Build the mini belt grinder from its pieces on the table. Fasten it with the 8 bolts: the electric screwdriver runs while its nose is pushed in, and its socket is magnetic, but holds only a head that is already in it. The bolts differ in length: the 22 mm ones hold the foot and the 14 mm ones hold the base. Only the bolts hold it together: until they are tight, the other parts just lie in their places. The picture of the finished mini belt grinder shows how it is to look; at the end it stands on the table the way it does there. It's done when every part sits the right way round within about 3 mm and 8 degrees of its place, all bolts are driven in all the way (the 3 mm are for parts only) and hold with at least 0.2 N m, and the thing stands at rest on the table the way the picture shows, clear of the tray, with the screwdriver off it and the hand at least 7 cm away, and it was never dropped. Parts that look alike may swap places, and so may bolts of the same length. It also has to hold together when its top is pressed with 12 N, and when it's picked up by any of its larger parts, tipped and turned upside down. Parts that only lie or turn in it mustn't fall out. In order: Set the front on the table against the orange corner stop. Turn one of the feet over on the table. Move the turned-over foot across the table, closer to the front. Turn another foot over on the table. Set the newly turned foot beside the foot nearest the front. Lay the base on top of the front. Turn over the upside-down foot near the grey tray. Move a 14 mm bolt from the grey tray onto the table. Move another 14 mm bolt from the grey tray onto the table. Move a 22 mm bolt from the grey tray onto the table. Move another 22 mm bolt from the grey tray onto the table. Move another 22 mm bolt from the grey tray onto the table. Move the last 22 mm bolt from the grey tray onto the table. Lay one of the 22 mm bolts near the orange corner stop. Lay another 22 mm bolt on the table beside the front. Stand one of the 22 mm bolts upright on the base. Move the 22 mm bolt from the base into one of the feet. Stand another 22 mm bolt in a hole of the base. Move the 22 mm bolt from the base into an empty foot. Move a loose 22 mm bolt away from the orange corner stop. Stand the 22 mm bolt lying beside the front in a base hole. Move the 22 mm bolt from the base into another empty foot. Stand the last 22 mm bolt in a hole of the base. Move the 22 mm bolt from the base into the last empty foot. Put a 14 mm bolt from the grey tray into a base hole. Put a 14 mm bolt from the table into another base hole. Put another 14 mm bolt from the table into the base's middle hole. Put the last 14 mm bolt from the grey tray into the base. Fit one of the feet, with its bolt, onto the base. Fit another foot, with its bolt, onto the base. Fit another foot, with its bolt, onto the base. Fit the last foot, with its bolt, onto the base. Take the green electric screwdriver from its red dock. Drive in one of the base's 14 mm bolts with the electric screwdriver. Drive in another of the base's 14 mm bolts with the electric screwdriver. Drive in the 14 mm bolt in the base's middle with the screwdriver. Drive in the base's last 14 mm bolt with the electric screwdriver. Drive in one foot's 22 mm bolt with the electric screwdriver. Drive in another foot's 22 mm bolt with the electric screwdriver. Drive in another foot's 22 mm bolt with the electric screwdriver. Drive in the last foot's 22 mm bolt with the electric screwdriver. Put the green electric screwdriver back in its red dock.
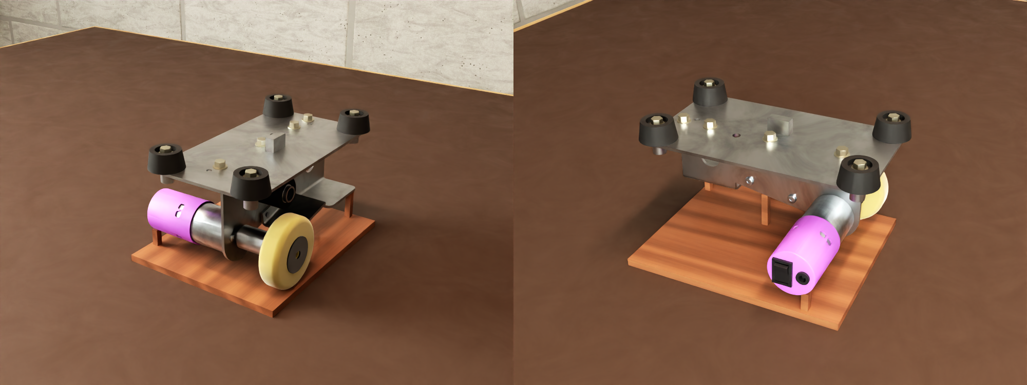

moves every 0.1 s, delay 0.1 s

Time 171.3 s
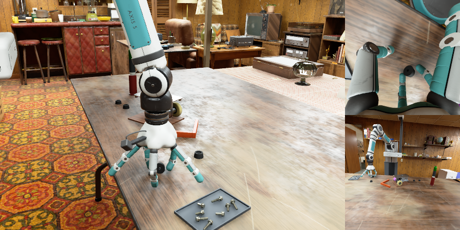C520 R490606424500600501511499599070t500458647i613463629m525535647r475535646l388463629e451449425

R501493506484500502500t500509497i494502505m495493498r505493498l506502505
R501492506482500502500t500499500i501500499m500500501r500500501l499500499
R501493506480500502500m502502501r499502501
R500495505477500503500
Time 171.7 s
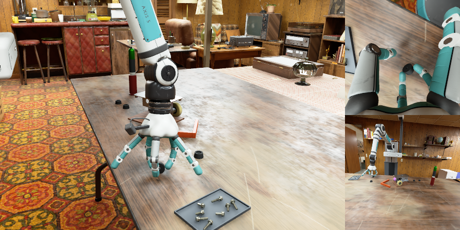C520 R491603426497597477510524597060t500463645i610464632m522531646r478531646l390464632e450449435

R500497505474500503500
R500497506473500503500
R499497507474500503500
R499497507474500503500
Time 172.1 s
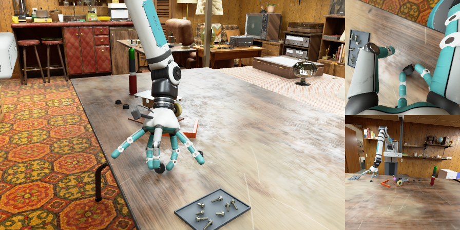C520 R491601428493582443509558581066t500459646i612464630m524533647r476533647l388463629e452457449

R499499506477500502500
R500500505482500502500
R500500503489500501500
hold
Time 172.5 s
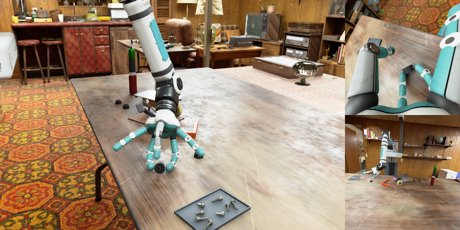C520 R491600430491562422507578562066t500459646i612464630m524533647r476533647l388463629e454470461

R499499499499500500500
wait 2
Rm499499500r500499500
Rt500504500m497496500r502496500
Rt500507500r504493500
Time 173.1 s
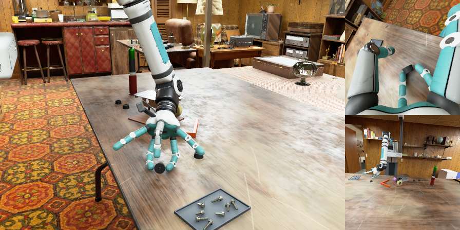C520 R491600430491559420507581558065t500459646i612464630m524533647r476533647l388463629e454473462

Rt500509500m496496500r503496500
Rt500504500m496496500r503496500
Rm498498500r501499500
Rt500502499i499500501m498497499r502497499l501500501
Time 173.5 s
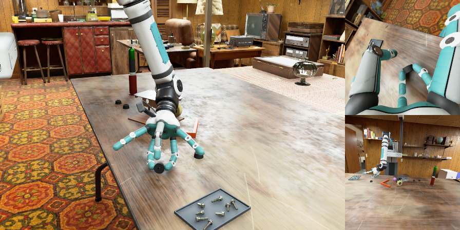C520 R491600430491559420507581558052t500467646i612464630m520528647r479528647l388463629e454473462

Rt500506498i496501504m497495498r504495498l505502504
Rt500508497i494502505m495494497r505494497l506502505
Ri494502505l506502505
Rt500504499i494502505m495496498r505496498l506502505
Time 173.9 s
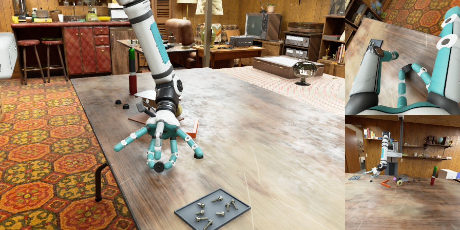C520 R491600430491559420507581558043t500473644i608465634m519524646r481523645l392465633e454473462

Ri494502505l506502505
Ri494502504r505497499l506502504
R499498497506500499500t500493503i503499498m499503501r501504502l494498495
R499497495513500499500t500493503i509497492m499504502l489496491
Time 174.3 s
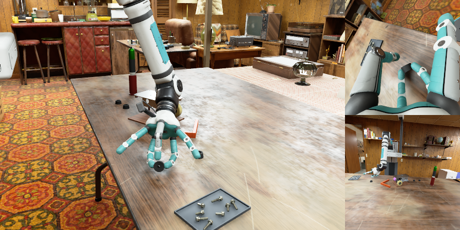C520 R491600430491559420507581558039t500476643i602467638m519522645r481521645l398467638e454473462

R499496493520500498500i510497492m498504502r502505502
R499498492525500497500m497503501
R499499492528500496500
R499502492529500496500i504499496
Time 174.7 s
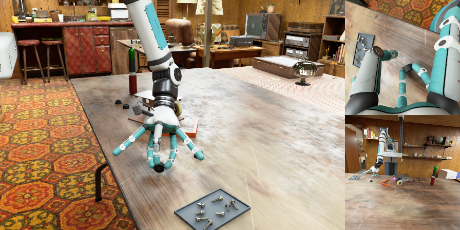C520 R491600428493581442509558581049t500469646i610464632m520527648r480527648l387463629e452460453

R499503493528500497500m497499499r503500499
R499504494527500497500i503499497r504500499
R500503495524500497500r504499499
R500502496519500498500m496498499r504499499
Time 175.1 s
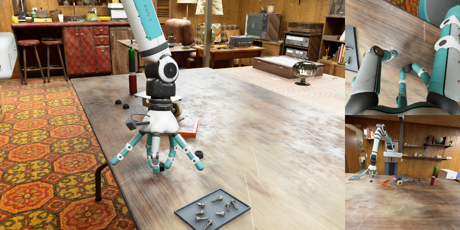C520 R491602427497598479511521597049t500469646i611464631m519527647r480527648l387463629e450449438

R500502497515500498500
R499503497514500498500m496498498r504498498
R498503497514500498500r505498498
R498503497513500499500m496498498
